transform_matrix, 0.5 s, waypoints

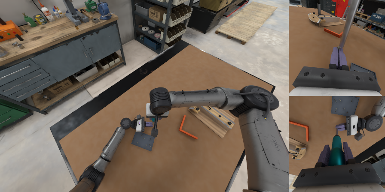R 389 -55 278, 0 1 -100, -1 100 1, 34. L 392 -47 76, 0 -99 -13, -100 0 0, 2. Base. Head 0 60. Camera 227 0 763, 50 0 -87, 0 -100 0
right matrix: -1.000 -0.008 0.002 0.389 -0.008 1.000 0.008 -0.055 -0.003 0.008 -1.000 0.278; gripper: 0.034
left matrix: 0.000 -1.000 0.000 0.392 -0.131 0.000 -0.991 -0.047 0.991 0.000 -0.131 0.076; gripper: 0.002
base: 0.000 0.000 0.000
head: 0.001 1.046

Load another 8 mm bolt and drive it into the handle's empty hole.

right matrix: -1.000 -0.008 0.004 0.389 -0.008 1.000 0.008 -0.056 -0.005 0.008 -1.000 0.282; gripper: 0.000
left matrix: 0.001 -1.000 0.000 0.392 -0.131 0.000 -0.991 -0.047 0.991 0.001 -0.131 0.075; gripper: 0.000
